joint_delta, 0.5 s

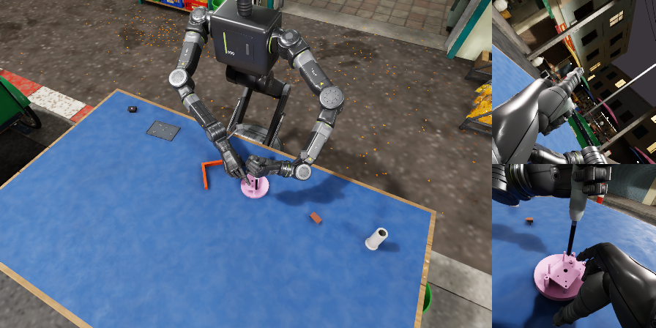R joints 71 -7 -89 56 67 -24 37, 524 264 44, -14 50 -85, 80 57 21, 69, tips 15 -11 123, 15 104 124, 6 44 74, -10 40 66, -21 39 59. L joints 74 56 -99 62 35 70 141, 552 282 234, -17 -96 23, -98 13 -17, 0, tips 67 -95 79, 21 -44 84, 5 -35 75, -11 -32 71, -29 -44 73. Torso joints 252. Base. Camera 1132 586 1065, -52 -28 -81, -46 89 -1

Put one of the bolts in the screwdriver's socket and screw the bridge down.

R500496500493508500492499t500501500i500501500m500500500l500500500 L483485500473501516496500t498499501i500500495m500499495r500499495l500500498 B500500500
